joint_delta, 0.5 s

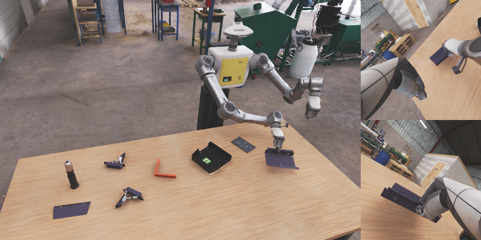R joints 61 4 -83 71 -1 -99 110, 704 85 863, 44 -21 -87, 79 -36 49, 0, tips 17 43 133, 18 55 135, 7 49 68, -11 46 60. L joints 30 40 -2 121 52 -100 11, 613 329 1016, 0 0 -100, -90 43 0, 0, tips 19 -45 122, 20 -54 123, 7 -48 70, -11 -46 62. Torso joints 730. Base. Camera 1577 -888 1892, -77 26 -58, 30 95 4

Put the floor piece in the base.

R500500498501495498503501t503530485i507468481m500500500r500499500 L500500500501500500500500t500496499i501504498m500500500r500500499 B500386502
